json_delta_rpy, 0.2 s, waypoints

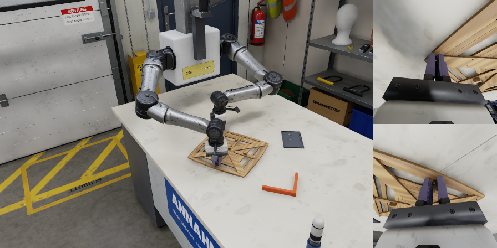R 591 -226 31, 0 0 -100, -46 -89 0, 14. L 354 -45 26, 0 0 -100, 90 -44 0, 5. Base. Camera 1524 -851 896, -77 40 -51, 49 87 -6

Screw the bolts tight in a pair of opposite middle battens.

{"right": {"position": {"x": 0.0, "y": 0.1, "z": 0.0}, "rotation": {"roll": 0.0, "pitch": 0.0, "yaw": 4.3}, "grip": 0.05}, "left": {"position": {"x": -0.2, "y": -0.2, "z": -0.5}, "rotation": {"roll": 0.0, "pitch": 0.0, "yaw": -0.1}, "grip": 0.00}}
